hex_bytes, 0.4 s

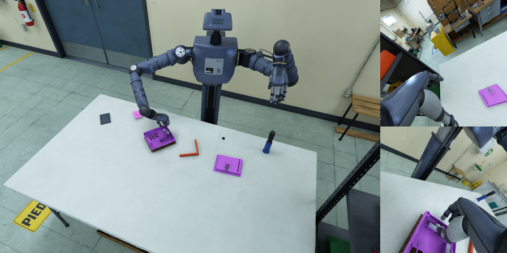R -185 1186 1175, 9 100 -3, 90 -6 44, 8, tips 15 30 124, 15 63 125, 6 44 74, -10 40 66, -21 39 59. L 403 725 938, 0 100 0, 10 0 100, 96, tips 15 12 123, 21 -106 124, 4 -106 125, -13 -107 122, -28 -104 102. Base. Camera 2042, 0 71 70, 100 0 0

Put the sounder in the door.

7F9819760800800800E9A800800800800800800800800800800800800800800800800800800800800800000800800800800800800800800800800800800800800800800800800
